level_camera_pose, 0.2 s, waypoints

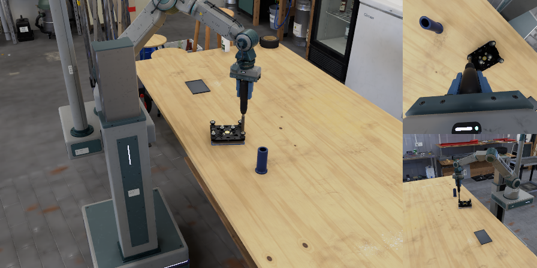R 160 775 1503, 0 100 0, -90 0 44, 35. Base. Camera 1006, -1 54 84, 100 1 0
R540694626500600500410500544035 B500500500

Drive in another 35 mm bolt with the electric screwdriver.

R540691630500600499411501545025
